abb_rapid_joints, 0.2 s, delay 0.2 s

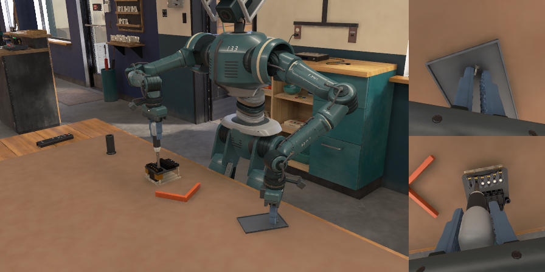R joints 73 27 -81 104 76 -94 74, 415 -69 204, -1 0 -100, 2 -100 0, 35. L joints 4 77 -42 99 68 -56 -37, 306 456 15, 0 -1 -100, 84 54 0, 11. Torso joints 462. Base. Camera 1211 1233 722, -59 -74 -33, -77 63 -3
T_ROB_R: MoveAbsJ [72.8,27.4,-81.4,104.4,75.7,-94.4,74.1], vmax, fine, tool0;
T_ROB_R: g_MoveTo 34.6;
T_ROB_L: MoveAbsJ [3.9,77.1,-41.9,99.0,68.0,-56.1,-36.6], vmax, fine, tool0;
T_ROB_L: g_MoveTo 10.6;
Set_torso [461.8];
Set_base [0.0,0.0,0.0];

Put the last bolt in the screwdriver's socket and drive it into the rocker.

T_ROB_R: MoveAbsJ [72.3,27.5,-81.8,104.6,75.1,-93.8,74.1], vmax, fine, tool0;
T_ROB_R: g_MoveTo 0.3;
T_ROB_L: g_MoveTo 0.0;
Set_base [0.1,0.0,0.0];
